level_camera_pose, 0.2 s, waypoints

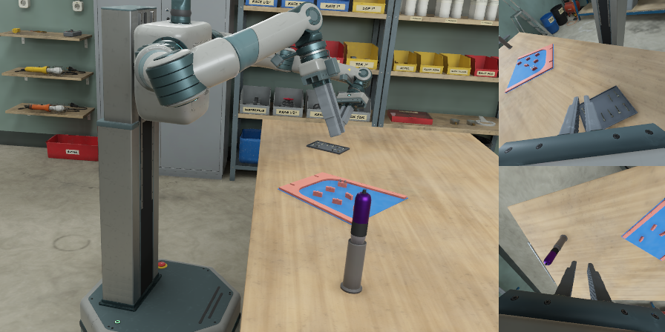R 220 320 1213, 36 90 -22, 40 6 91, 27. L 378 544 2070, -41 71 -57, -63 23 74, 12. Base. Camera 632, 2 33 94, 100 -6 0
R555580553536590478540506591027 L595636767459571443437523574012 B500500500

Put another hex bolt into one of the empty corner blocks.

L595640778461571441419503558012
